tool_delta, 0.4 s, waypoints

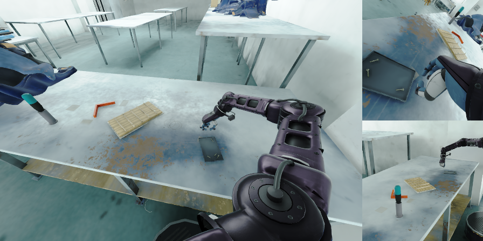R 147 517 447, 9 99 -13, -99 10 7, 6, tips 14 26 90, 15 53 91, 5 37 62, -8 34 55, -18 33 50. Base. Head -34 44. Camera 580, 0 70 71, 100 0 0

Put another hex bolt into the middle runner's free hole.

R500466526505512506499t500500500i500499500m500500499r500500499l500500500 B500499500
